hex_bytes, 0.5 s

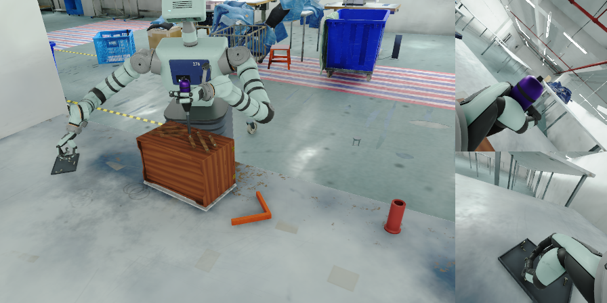R -689 720 1259, 24 91 -34, -86 3 -51, 0, tips 16 35 90, 16 45 91, 6 38 53. L -200 386 1075, -99 -6 -14, -14 -3 99, 0, tips 11 -37 96, 17 -27 98, 5 -37 69. Base. Camera 750, -2 49 87, 100 4 0

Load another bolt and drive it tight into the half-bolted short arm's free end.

91871E7998948D6772FFF800800800800800800800800800800800800800800800FFF8008008007FE8047F0800800800800800800
